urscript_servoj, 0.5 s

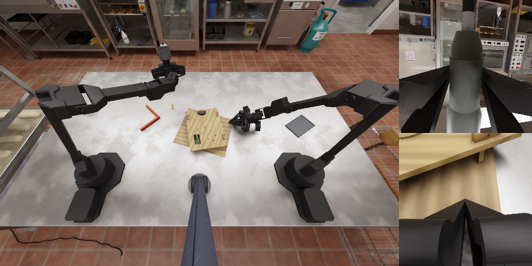R joints 30 13 134 97 33 -133, 343 -179 779, 17 73 -67, 97 -23 0, 0. L joints 51 23 87 -90 61 -73, 544 160 1006, 96 21 -17, -21 98 0, 29. Head 0 60. Camera -93 0 1412, 50 0 -87, 0 -100 0
servoj([0.5212, 0.2239, 2.3451, 1.6846, 0.5814, -2.3267]) # right
rq_move(255) # right
servoj([0.8846, 0.4020, 1.5111, -1.5624, 1.0698, -1.2683]) # left
rq_move(141) # left
set_head([0.0006, 1.0462])

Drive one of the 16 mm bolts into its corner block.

servoj([1.0424, 0.4294, 1.4838, -1.5803, 1.0209, -1.2704]) # left
rq_move(180) # left
